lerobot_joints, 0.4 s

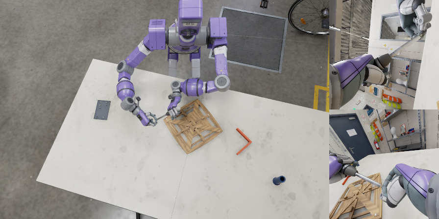R joints 59 48 -19 90 100 -58 13, 559 -196 119, -14 81 -58, 98 17 0, 0, tips 18 41 106, 19 53 107, 7 45 63, -10 43 56. L joints 110 9 -105 104 -21 -98 57, 590 -64 205, 86 39 -33, -50 59 -63, 0, tips 35 -63 103, 20 -37 69, 5 -36 68, -9 -33 62. Torso joints 354. Base. Camera 1170 -88 1689, -40 -4 -92, -1 100 -3
{"right_j1.pos": 58.5, "right_j2.pos": 48.1, "right_j3.pos": -19.1, "right_j4.pos": 89.5, "right_j5.pos": 99.6, "right_j6.pos": -58.5, "right_j7.pos": 13.0, "right_grip.pos": 0, "right_thumb_x.pos": 18.5, "right_thumb_y.pos": 40.7, "right_thumb_z.pos": 105.6, "right_index_x.pos": 19.0, "right_index_y.pos": 53.5, "right_index_z.pos": 107.4, "right_middle_x.pos": 6.6, "right_middle_y.pos": 44.9, "right_middle_z.pos": 63.3, "right_ring_x.pos": -10.0, "right_ring_y.pos": 43.1, "right_ring_z.pos": 56.1, "left_j1.pos": 110.0, "left_j2.pos": 8.7, "left_j3.pos": -105.2, "left_j4.pos": 104.0, "left_j5.pos": -21.0, "left_j6.pos": -97.6, "left_j7.pos": 57.5, "left_grip.pos": 0, "left_thumb_x.pos": 35.4, "left_thumb_y.pos": -63.4, "left_thumb_z.pos": 102.6, "left_index_x.pos": 19.8, "left_index_y.pos": -36.9, "left_index_z.pos": 68.8, "left_middle_x.pos": 5.4, "left_middle_y.pos": -35.7, "left_middle_z.pos": 68.2, "left_ring_x.pos": -9.3, "left_ring_y.pos": -33.2, "left_ring_z.pos": 62.1, "t1.pos": 354.2, "forward.pos": 0.0, "left.pos": 0.0, "turn_left.pos": 0.0}

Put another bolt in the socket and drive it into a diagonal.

{"right_j1.pos": 59.0, "right_j2.pos": 47.7, "right_j3.pos": -19.3, "right_j4.pos": 89.5, "right_j5.pos": 99.4, "right_j6.pos": -58.5, "right_j7.pos": 13.6, "right_grip.pos": 0, "right_thumb_x.pos": 18.7, "right_thumb_y.pos": 44.1, "right_thumb_z.pos": 103.8, "right_index_x.pos": 20.0, "right_index_y.pos": 51.0, "right_index_z.pos": 105.4, "right_middle_x.pos": 6.6, "right_middle_y.pos": 44.9, "right_middle_z.pos": 63.7, "right_ring_x.pos": -10.0, "right_ring_y.pos": 42.1, "right_ring_z.pos": 57.1, "left_j1.pos": 110.0, "left_j2.pos": 8.7, "left_j3.pos": -105.0, "left_j4.pos": 104.1, "left_j5.pos": -20.7, "left_j6.pos": -97.6, "left_j7.pos": 57.5, "left_grip.pos": 0, "left_thumb_x.pos": 34.0, "left_thumb_y.pos": -64.3, "left_thumb_z.pos": 102.3, "left_index_x.pos": 20.9, "left_index_y.pos": -46.7, "left_index_z.pos": 57.6, "left_middle_x.pos": 6.4, "left_middle_y.pos": -44.7, "left_middle_z.pos": 60.2, "left_ring_x.pos": -10.0, "left_ring_y.pos": -41.8, "left_ring_z.pos": 54.4, "t1.pos": 354.3, "forward.pos": 0.1, "left.pos": 0.1, "turn_left.pos": 0.0}
